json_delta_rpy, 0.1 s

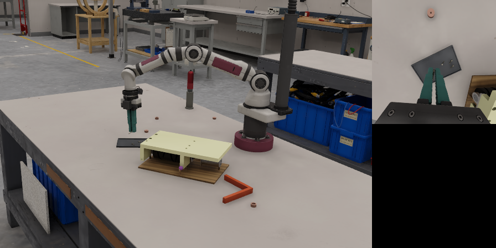R 441 -298 60, -2 7 -100, -46 88 7, 6. Camera 1306 1280 699, -56 -77 -32, -81 58 4

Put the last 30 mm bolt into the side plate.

{"arm": {"position": {"x": 0.9, "y": 5.9, "z": 6.1}, "rotation": {"roll": 2.0, "pitch": 0.7, "yaw": -3.4}, "grip": 0.00}}
